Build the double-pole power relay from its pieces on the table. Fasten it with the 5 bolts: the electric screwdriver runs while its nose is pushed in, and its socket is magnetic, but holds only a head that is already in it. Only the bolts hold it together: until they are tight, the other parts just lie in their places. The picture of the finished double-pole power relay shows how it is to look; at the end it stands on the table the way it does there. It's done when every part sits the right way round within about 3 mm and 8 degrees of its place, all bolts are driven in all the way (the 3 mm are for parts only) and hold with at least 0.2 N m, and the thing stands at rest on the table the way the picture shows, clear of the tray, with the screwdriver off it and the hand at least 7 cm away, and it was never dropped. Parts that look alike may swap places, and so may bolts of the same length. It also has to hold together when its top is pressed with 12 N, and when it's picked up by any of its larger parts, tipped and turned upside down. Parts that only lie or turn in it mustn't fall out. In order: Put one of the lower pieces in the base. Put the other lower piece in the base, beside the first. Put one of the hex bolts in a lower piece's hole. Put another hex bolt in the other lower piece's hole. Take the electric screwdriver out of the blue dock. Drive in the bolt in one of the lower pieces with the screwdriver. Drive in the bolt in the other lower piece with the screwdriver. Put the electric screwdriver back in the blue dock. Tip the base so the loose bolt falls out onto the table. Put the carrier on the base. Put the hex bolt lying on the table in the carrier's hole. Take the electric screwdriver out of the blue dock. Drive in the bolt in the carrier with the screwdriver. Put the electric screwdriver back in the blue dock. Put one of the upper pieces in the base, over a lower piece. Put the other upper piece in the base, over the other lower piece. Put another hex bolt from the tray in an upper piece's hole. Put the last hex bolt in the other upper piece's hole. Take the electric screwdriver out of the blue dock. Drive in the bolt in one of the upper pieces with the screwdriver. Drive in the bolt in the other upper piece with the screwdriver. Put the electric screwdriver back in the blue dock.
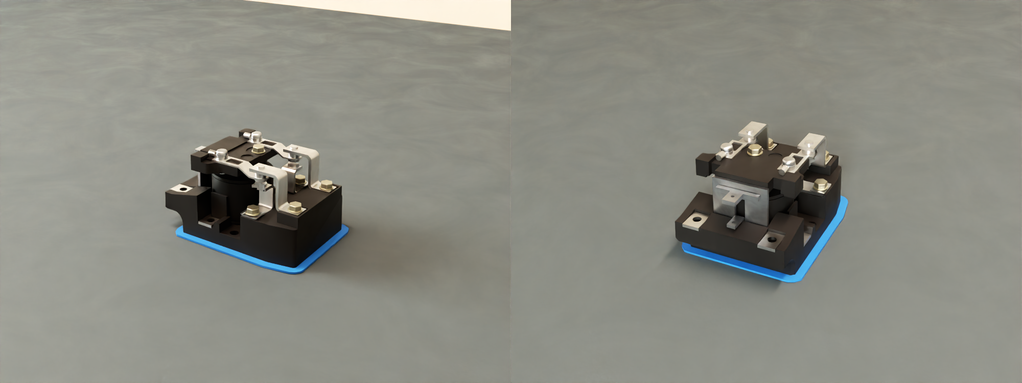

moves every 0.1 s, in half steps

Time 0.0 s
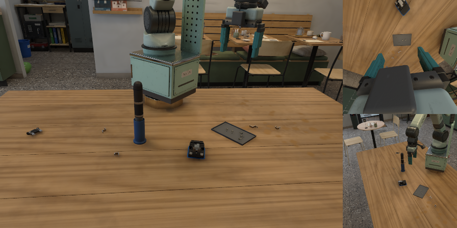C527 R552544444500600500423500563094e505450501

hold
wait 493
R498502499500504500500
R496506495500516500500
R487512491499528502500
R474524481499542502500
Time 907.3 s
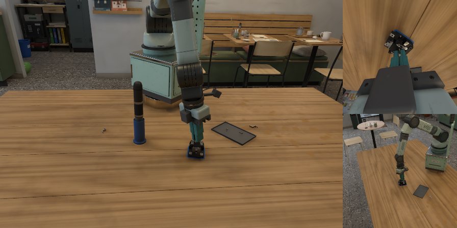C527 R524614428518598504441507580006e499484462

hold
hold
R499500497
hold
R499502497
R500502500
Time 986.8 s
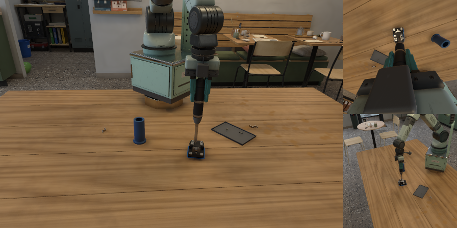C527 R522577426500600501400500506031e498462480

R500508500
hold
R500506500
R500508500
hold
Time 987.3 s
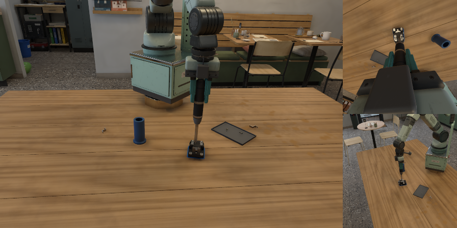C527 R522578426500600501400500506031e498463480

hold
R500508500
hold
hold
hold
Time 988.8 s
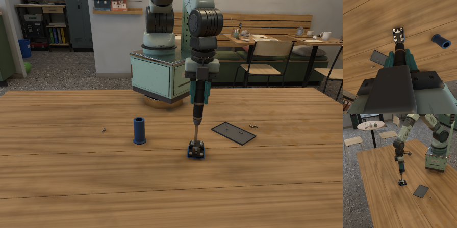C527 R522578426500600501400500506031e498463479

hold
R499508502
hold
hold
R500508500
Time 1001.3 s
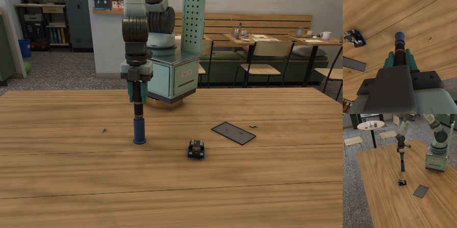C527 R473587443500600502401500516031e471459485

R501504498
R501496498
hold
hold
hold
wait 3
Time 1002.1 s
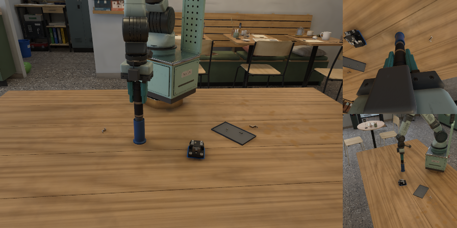C527 R473587443500600501401500516031e471459486

R500500500500500500531
hold
R500500500498502499500
hold
hold
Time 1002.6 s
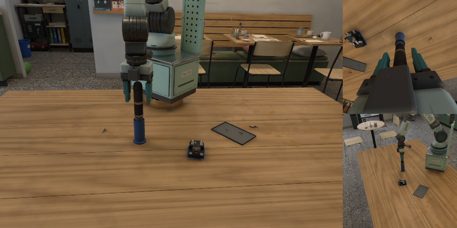C527 R473587443500600501401500517062e471459486

hold
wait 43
R500494500
R500486500
R500470500
R501454498
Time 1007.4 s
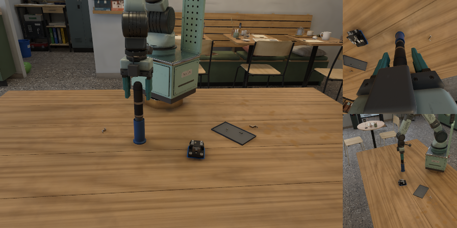C527 R473583443500600501401500517062e471457488

R501442498
R502438501
R501440503
R499442502500498500500
R483446493500490500500
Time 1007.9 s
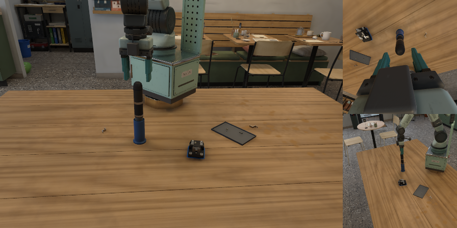C527 R473566443500600500401500515062e473450499

R467452482502480501500
R451482457502476501500
R437514431500474500489
R431538423500474500500
R429546426500474500500
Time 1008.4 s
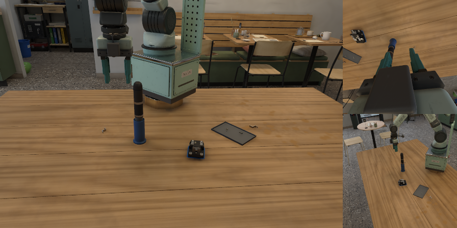C527 R460565430500600501400500495051e465455493

R427556442500472500500
R427564462500472500500
R436574501500472500500
R451580539499472502500
R470578568499476502500
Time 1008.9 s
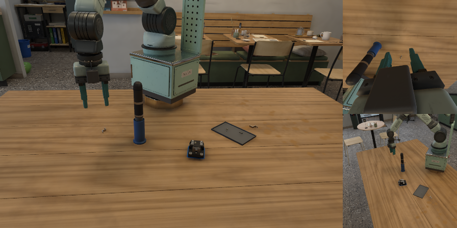C527 R442583425500600502405501469051e452468483

R481574581500478500500
R491568582500480500500
R499570581500480500500
R498576574500480500500
R496586566500478500500
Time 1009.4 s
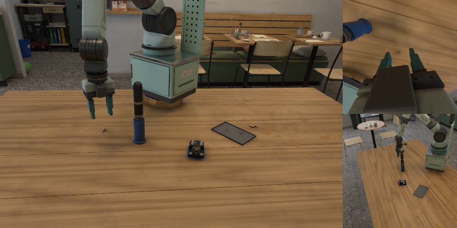C527 R439605448500600502414501449051e445472483

R493586546500480500500
R489580528500484500500
R491564513501490503500
R495546504
R499526502500500500500
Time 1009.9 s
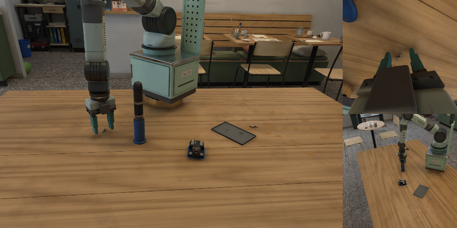C527 R437623454499600502419500441051e443485474

R499510502
R501502498
hold
R501502498
R500502500
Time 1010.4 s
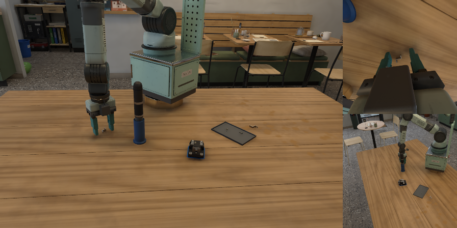C527 R437624453499600502419500441051e442486473

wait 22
R500500500500500500460
R500502500498500499460
R498506499498500499460
R499508502498500499464
R499508502
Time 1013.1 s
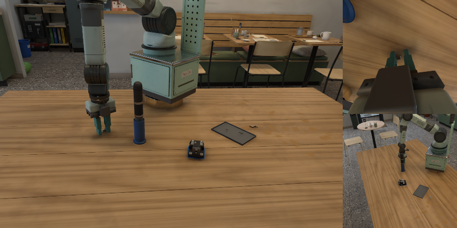C527 R437625453500600501419500441017e442487473

R498506499
R499506497
R500504500
hold
R500502500
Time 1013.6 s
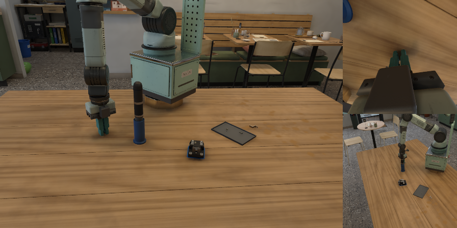C527 R437626453500600500419500441010e441488472

hold
R500502500
R500502500
hold
hold
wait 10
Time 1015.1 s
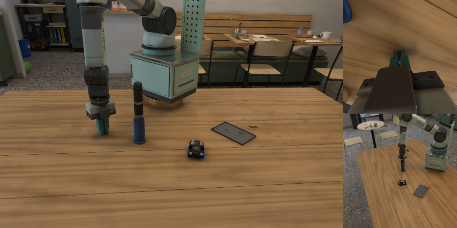C527 R437626453500600500419500441010e442488472

R500500500500502500496
hold
hold
R500500500500500500497
hold
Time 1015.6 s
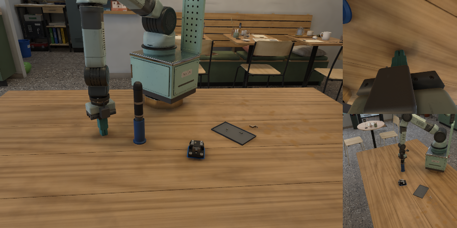C527 R437626453500600500419500442001e442488472

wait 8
R498494499
R497482496500502500500
R491474488500508500500
R477478471500520500500
R468488462500528500500
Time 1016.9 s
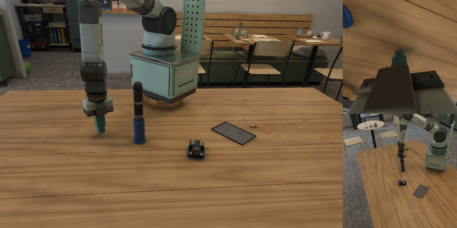C527 R436623451500600500416500445001e440486475

R467502461500530500500
R471514466500526500500
R484522480500516500500
R491520491
R497510496
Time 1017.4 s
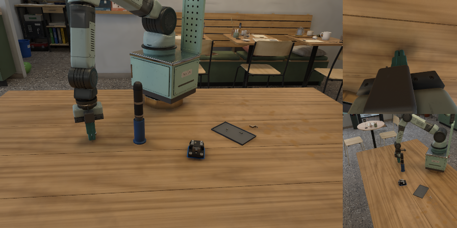C527 R429625443500600501407500464001e437491473

hold
R500500500
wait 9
R500502500
R500504500
R500504500
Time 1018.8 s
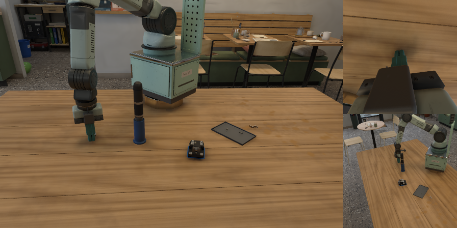C527 R429626443500600501407500464001e437492473

hold
R498502499
hold
R500500500
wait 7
R500500500500502500514
R500500500500502500509
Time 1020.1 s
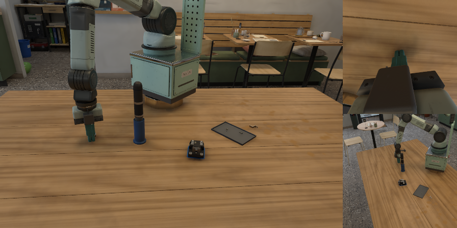C527 R429627443500600501406500465001e437492473

hold
hold
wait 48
R500498500
R500494500
R500488500
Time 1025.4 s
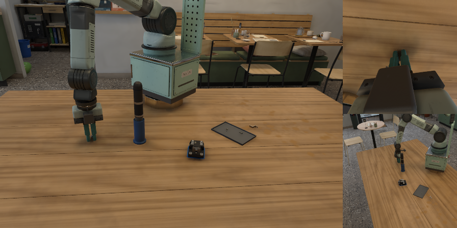C527 R429626443500600500406500465010e437492473

R500482500
R499478502508500502500
R498474504519500506540
R497476505534500512540
R497482510548500517540
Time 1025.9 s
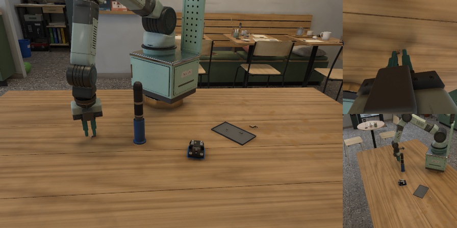C527 R428620444494598518406501465023e442489471

R499488511555500521536
R497492510558500523500
R497498510553500520500
R497502510548500517500
R496508507536500513500
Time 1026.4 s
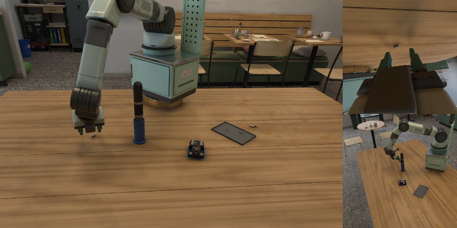C527 R427618446479579558406500465051e456506457

R498516504523500508500
R498514504513500505500
hold
R500502500
hold
R500502500
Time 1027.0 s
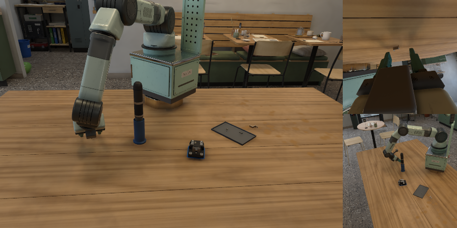C527 R427621447475570567406500465051e458514454

R502502501
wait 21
R500500500500500500492
R500502500
R500506500
R500508500
